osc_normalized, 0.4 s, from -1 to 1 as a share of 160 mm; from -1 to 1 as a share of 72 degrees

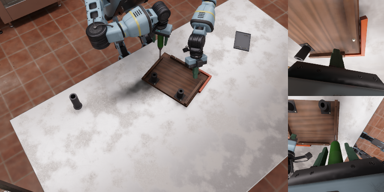R 449 -96 950, 1 4 -100, -84 -54 -3, 54. L 674 -8 812, 41 -19 -89, 26 96 -9, 0. Base. Camera 1117 -696 1961, -39 29 -88, 59 81 1

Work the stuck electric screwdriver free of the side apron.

[0.000, 0.000, 0.000, 0.000, 0.000, 0.000, 0.02, 0.002, 0.005, -0.039, 0.000, 0.000, 0.000, 1.00, 0.000, 0.000, 0.000]
